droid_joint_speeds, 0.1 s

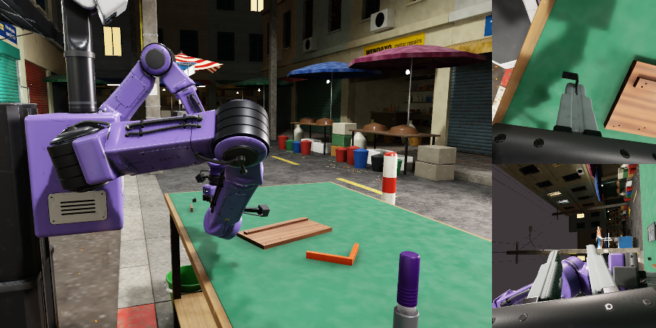R joints 105 31 41 123 -91 77 -137, 453 41 997, 48 82 31, 15 26 -95, 35. L joints 148 -9 13 121 9 -30 -47, 412 149 841, 0 0 -100, 94 35 1, 1. Torso joints 695. Base. Camera 147 -970 1203, 30 94 -15, 95 -30 0

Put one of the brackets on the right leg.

[0.01, 0.01, 0.00, 0.04, 0.01, 0.00, -0.04, 0.63, 0.01, 0.00, 0.00, 0.01, 0.00, 0.01, 0.00, 1.00, 0.001, 0.000, 0.000, 0.00]
